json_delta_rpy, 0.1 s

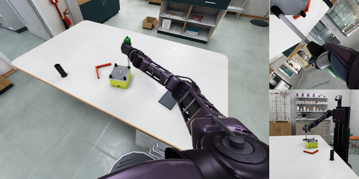R 732 -187 1004, 88 -48 -3, 48 87 -11, 0, tips 11 38 99, 17 34 102, 5 27 99, -10 38 102, -24 41 91. Base. Head -18 54. Camera 122 -25 1396, 56 -18 -81, -31 -95 0

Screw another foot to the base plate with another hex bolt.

{"arm": {"position": {"x": 0.5, "y": 1.0, "z": 0.0}}}
